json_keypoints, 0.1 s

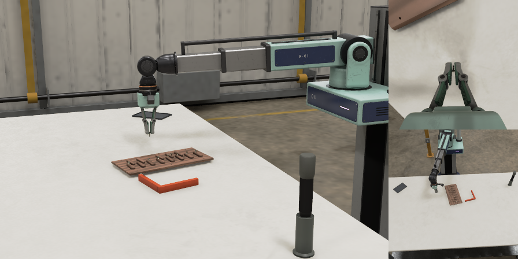R 766 -153 66, 1 7 -100, 99 -12 0, 6. Base. Camera 1271 1816 601, -31 -91 -26, -95 33 -1
{"arm": {"points": [764.8, -162.0, 185.4, 752.9, -151.7, 65.8, 778.8, -154.7, 65.8]}, "base": [0.0, 0.0, 0.000]}

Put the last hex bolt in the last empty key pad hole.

{"arm": {"points": [789.5, -85.2, 187.5, 779.4, -90.8, 67.6, 799.4, -91.5, 67.6]}, "base": [0.0, -0.2, 0.000]}
